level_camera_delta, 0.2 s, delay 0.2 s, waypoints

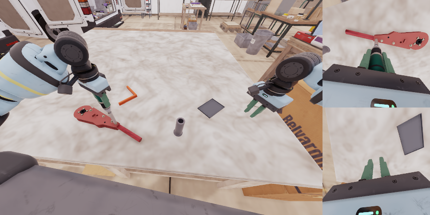R 388 366 290, -1 100 0, -37 0 93, 19. L -237 323 308, 0 100 0, -86 0 52, 30. Base. Head 10 49. Camera 518, 0 76 65, 100 0 0

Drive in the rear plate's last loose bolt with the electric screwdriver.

R500500500 L501504500500501499470 B500500500 E497500
